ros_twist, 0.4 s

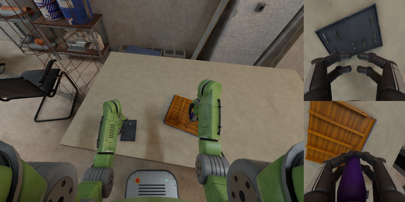R 442 -246 906, -1 0 -100, -100 0 1, 0, tips 20 -7 143, 18 7 144, -18 12 145, -18 -18 146. L 424 204 789, 1 3 -100, -92 39 0, 11, tips 18 14 130, 18 -14 130, -18 -14 130, -18 14 130. Base. Head 0 56. Camera 102 1 1578, 56 0 -83, 0 -100 0

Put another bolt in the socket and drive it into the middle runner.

right_twist: {linear: {x: -0.001, y: 0.000, z: -0.002}, angular: {x: 0.00, y: 0.00, z: 0.00}}
right_gripper: {position: 0.000}
right_thumb: {thumb_x: 0.000, thumb_y: 0.000, thumb_z: 0.000}
right_index: {index_x: 0.000, index_y: 0.000, index_z: 0.000}
right_middle: {middle_x: 0.000, middle_y: 0.000, middle_z: 0.000}
right_ring: {ring_x: 0.000, ring_y: 0.000, ring_z: 0.000}
left_twist: {linear: {x: 0.000, y: 0.000, z: 0.000}, angular: {x: 0.00, y: 0.00, z: 0.00}}
left_gripper: {position: 0.011}
left_thumb: {thumb_x: 0.000, thumb_y: 0.000, thumb_z: 0.000}
left_index: {index_x: 0.000, index_y: 0.000, index_z: 0.000}
left_middle: {middle_x: 0.000, middle_y: 0.000, middle_z: 0.000}
left_ring: {ring_x: 0.000, ring_y: 0.000, ring_z: 0.000}
cmd_vel: {linear: {x: 0.000, y: 0.000}, angular: {z: 0.000}}
head: {pan: 0.00, tilt: 0.00}
